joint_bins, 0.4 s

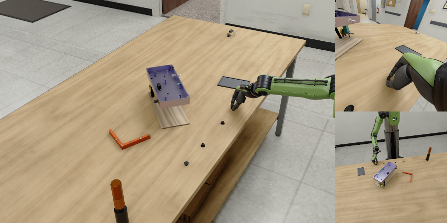R joints -5 32 88 -50 83, 483 -427 25, 36 15 -92, 44 -90 2, 4, tips 15 34 125, 15 63 125, 6 43 68, -10 41 61. Torso joints 761. Base. Camera 223 878 937, 34 -74 -58, -92 -39 -4

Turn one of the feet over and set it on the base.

113 135 113 196 172 0 128 128 128 128 128 128 128 128 128 128 128 128 128 128 128 128
